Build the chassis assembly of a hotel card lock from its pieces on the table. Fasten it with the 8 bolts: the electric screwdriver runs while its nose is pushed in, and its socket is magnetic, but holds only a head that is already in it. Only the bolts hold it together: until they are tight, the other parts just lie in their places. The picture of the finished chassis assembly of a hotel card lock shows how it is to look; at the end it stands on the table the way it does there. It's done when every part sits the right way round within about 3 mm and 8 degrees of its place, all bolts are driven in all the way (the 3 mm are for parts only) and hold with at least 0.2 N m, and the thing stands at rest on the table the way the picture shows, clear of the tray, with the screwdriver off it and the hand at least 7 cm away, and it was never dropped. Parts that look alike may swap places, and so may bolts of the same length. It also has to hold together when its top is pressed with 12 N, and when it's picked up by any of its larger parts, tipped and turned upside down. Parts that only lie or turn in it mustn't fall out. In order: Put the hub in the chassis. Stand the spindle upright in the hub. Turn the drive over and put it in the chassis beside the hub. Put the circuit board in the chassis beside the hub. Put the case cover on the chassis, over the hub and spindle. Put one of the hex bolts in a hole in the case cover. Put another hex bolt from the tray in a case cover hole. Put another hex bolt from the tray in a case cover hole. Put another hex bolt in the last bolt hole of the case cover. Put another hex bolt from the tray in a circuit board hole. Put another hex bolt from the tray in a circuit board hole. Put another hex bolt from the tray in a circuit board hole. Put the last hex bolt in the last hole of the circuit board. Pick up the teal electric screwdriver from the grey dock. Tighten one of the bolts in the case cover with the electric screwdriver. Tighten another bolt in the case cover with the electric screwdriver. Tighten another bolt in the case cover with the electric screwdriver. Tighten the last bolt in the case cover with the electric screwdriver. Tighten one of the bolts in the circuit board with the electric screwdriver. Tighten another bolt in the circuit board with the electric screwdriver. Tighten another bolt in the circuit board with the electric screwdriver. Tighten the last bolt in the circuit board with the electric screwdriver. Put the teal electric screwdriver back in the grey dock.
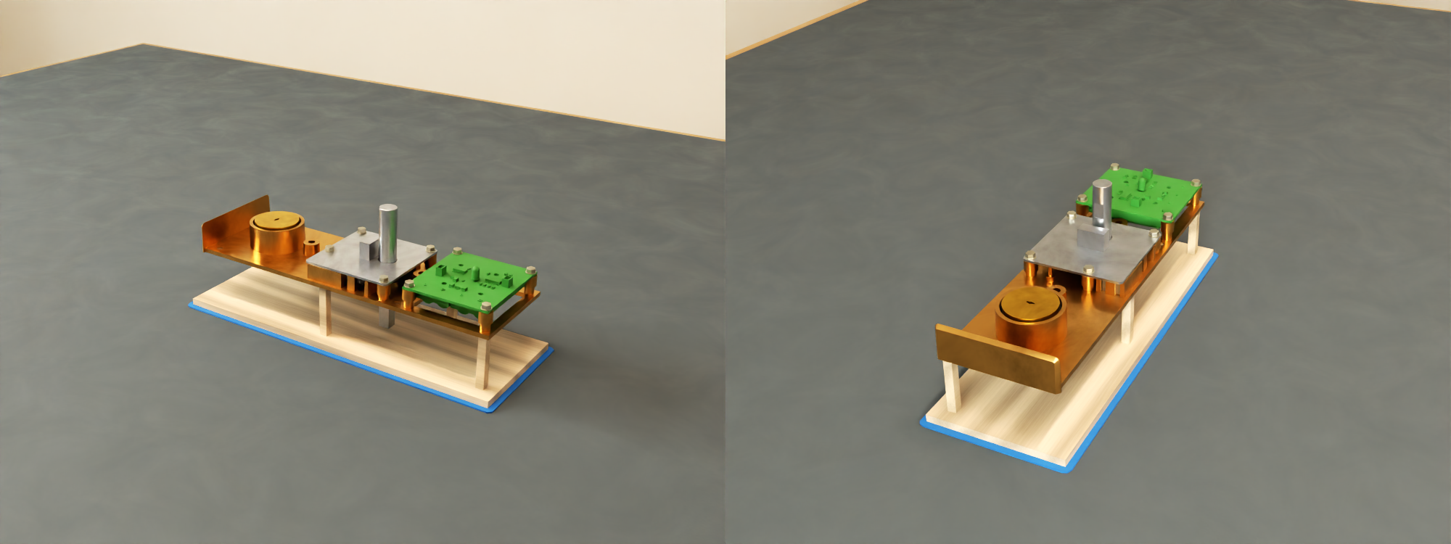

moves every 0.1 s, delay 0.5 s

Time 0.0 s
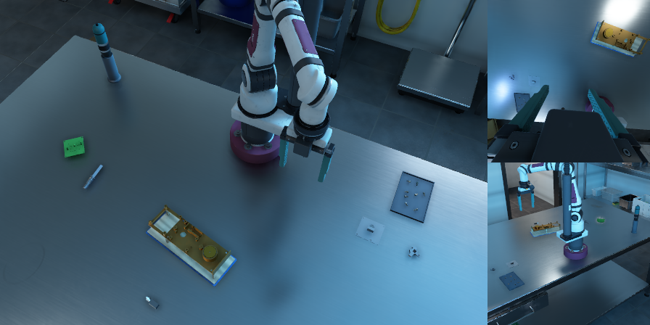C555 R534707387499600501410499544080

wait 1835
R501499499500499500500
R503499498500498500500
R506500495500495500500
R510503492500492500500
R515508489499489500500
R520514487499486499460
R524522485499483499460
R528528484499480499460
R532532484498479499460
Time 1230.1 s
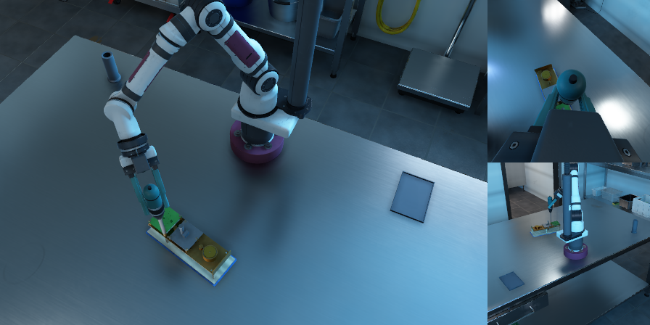C555 R451734379525577441408500461036

hold
hold
hold
R500503499
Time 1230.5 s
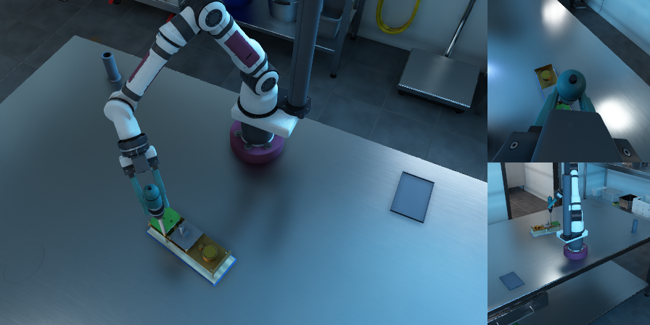C555 R451734379525577441408500461036

hold
hold
hold
hold
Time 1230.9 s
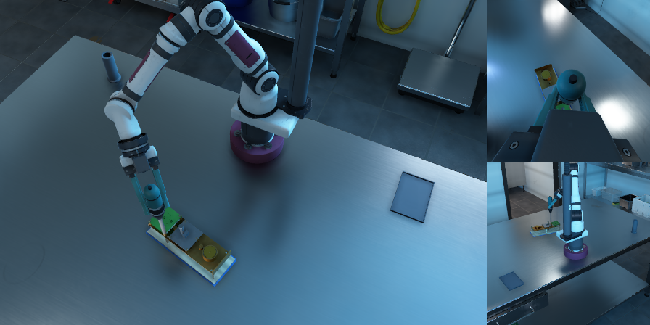C555 R451734379525577441408499460036

hold
hold
hold
hold
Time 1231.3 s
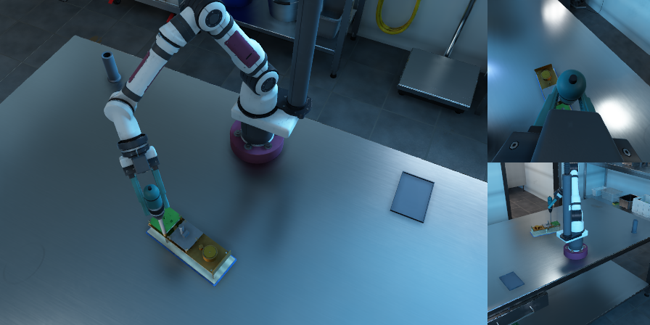C555 R451734378525577441408500460036

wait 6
R500502500
R501501500
R501499500
R500496500
R500494500
R500492500
R500489504
R499488510
R498490518
R498495525
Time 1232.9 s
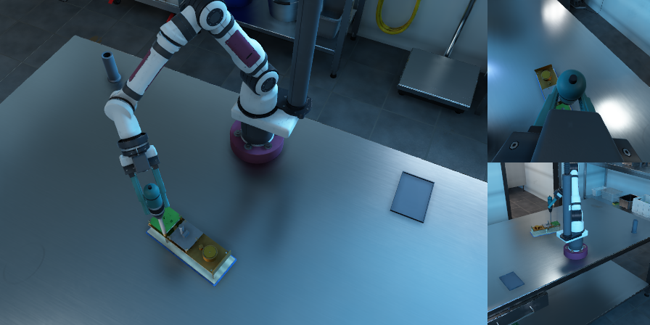C555 R451733378525577441408500460036

R498499530
R499500531
R499499527
R500499522
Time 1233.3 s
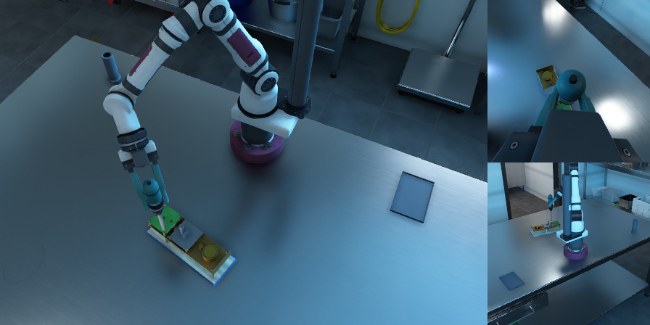C555 R451729382525577441408500461036

R500499515
R500500510
hold
hold
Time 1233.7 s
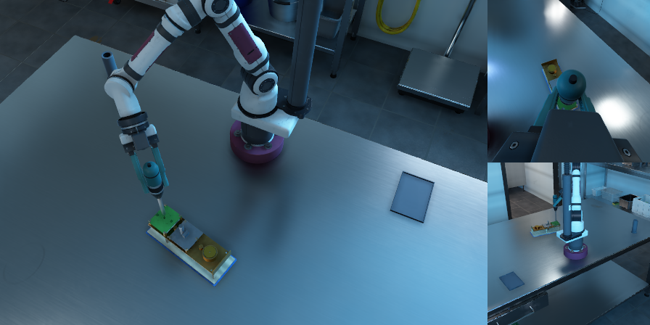C555 R450729393525577441408499461036

hold
hold
hold
hold
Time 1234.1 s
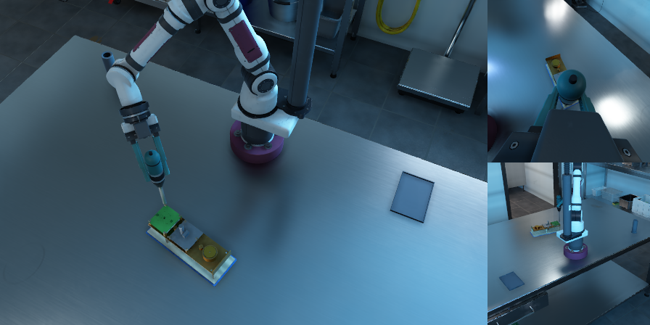C555 R450729399525577441408500461036

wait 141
R500501501
R500503501
R499506500
R499507499
R499506499
R500503500
R500502500
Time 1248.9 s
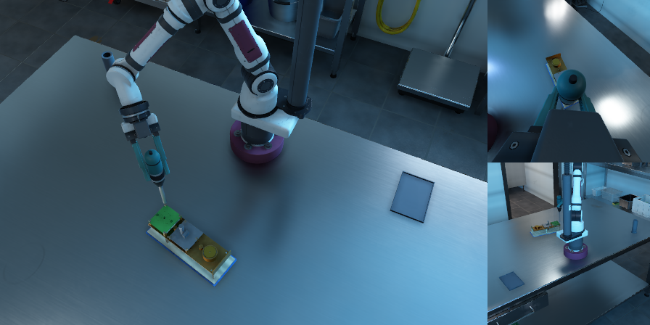C555 R450729399525577441408500460036

R500502500
R500502500
R500503500
R500504500
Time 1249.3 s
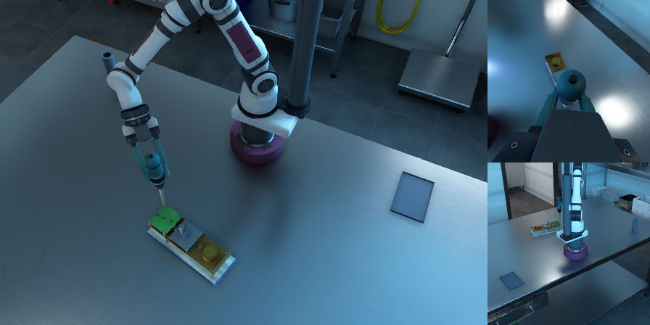C555 R450732399525577441408500460036

hold
R500503500
R501503499
R501503499
